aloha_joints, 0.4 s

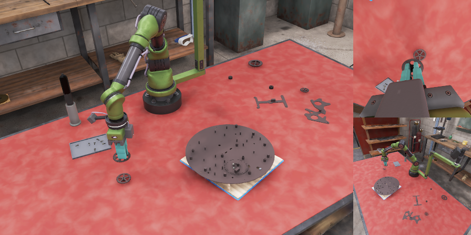R joints 21 33 -31 96 1 66 -130, 317 -314 97, 0 -1 -100, 80 -60 1, 10. Camera 1238 -579 917, -72 37 -59, 50 87 -6
[0.373, 0.568, -0.540, 1.683, 0.023, 1.147, -2.272, 0.11]

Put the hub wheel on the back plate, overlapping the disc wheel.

[0.144, 0.492, -0.535, 1.805, 0.009, 1.083, -2.096, 0.00]
